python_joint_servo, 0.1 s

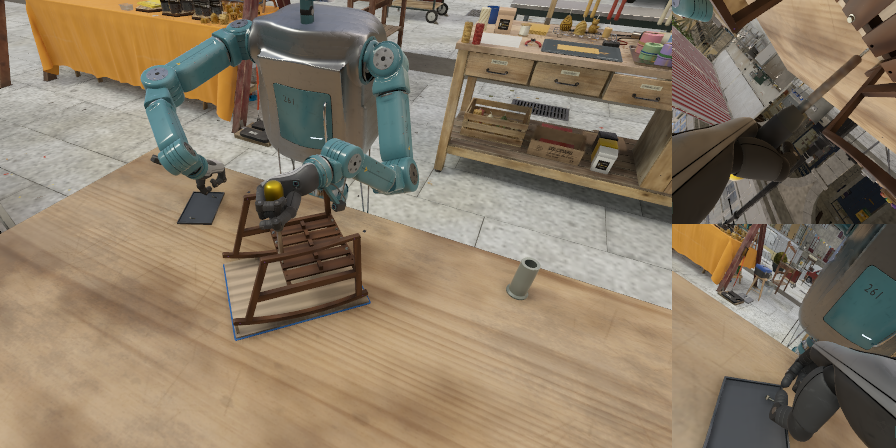R joints 90 18 -97 71 112 -105 -118, 442 -142 33, -6 -17 -98, -100 5 6, 0, tips 18 36 106, 19 58 108, 6 43 74. L joints 43 24 -9 104 30 -40 -86, 706 273 269, 93 36 -3, -36 93 -1, 0, tips 35 -63 103, 20 -36 69, 6 -35 68. Torso joints 218. Base. Camera 1086 590 678, -68 -34 -65, -46 89 1
right.servo_j([1.564, 0.307, -1.699, 1.246, 1.947, -1.831, -2.065])
right.gripper.move(0.000)
right.move_thumb(0.018, 0.036, 0.106)
right.move_index(0.019, 0.058, 0.108)
right.move_middle(0.006, 0.043, 0.074)
left.servo_j([0.753, 0.415, -0.165, 1.813, 0.516, -0.692, -1.498])
left.gripper.move(0.000)
left.move_thumb(0.035, -0.063, 0.103)
left.move_index(0.020, -0.036, 0.069)
left.move_middle(0.006, -0.035, 0.068)
torso.move(0.218)
base.move(0.000, 0.000, 0.000)

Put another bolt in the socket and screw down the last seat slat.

right.servo_j([1.563, 0.308, -1.699, 1.247, 1.947, -1.831, -2.065])
right.move_index(0.018, 0.058, 0.108)
right.move_middle(0.006, 0.044, 0.074)
left.servo_j([0.748, 0.414, -0.165, 1.815, 0.514, -0.692, -1.495])
left.move_thumb(0.034, -0.065, 0.102)
left.move_index(0.022, -0.046, 0.056)
left.move_middle(0.006, -0.047, 0.058)
